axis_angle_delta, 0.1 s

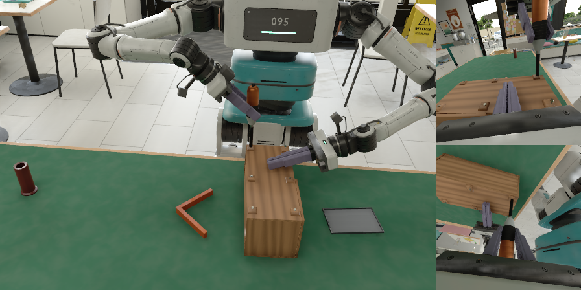R 314 -56 264, -13 72 -69, -98 -17 0, 33. L 401 3 152, 16 -94 -29, -99 -17 -1, 2. Base. Camera 1275 -68 813, -82 -8 -57, -10 99 1

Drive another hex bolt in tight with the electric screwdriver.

right position: 0.1 -0.1 -0.7; rotation: -1.00 -0.03 -0.04 1.2; gripper: 2.3
left position: 0.0 0.2 -1.1; rotation: 0.90 0.43 0.04 1.5; gripper: 0.6
base: 0.0 0.0 0.0
